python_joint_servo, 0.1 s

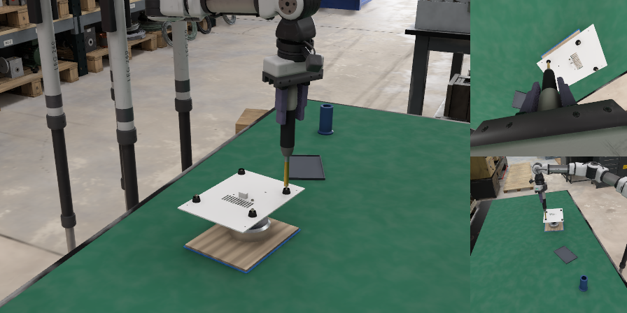R joints 70 100 -90 61 -80 98 21, 731 -408 270, -5 3 -100, -50 -87 0, 34. Torso joints 677. Base. Camera 1157 -1436 670, -43 81 -40, 88 47 -1
arm.servo_j([1.226, 1.742, -1.571, 1.058, -1.404, 1.706, 0.367])
arm.gripper.move(0.034)
torso.move(0.677)
base.move(0.000, 0.000, 0.000)

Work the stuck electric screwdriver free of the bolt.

arm.servo_j([1.225, 1.743, -1.570, 1.059, -1.403, 1.707, 0.369])
arm.gripper.move(0.000)
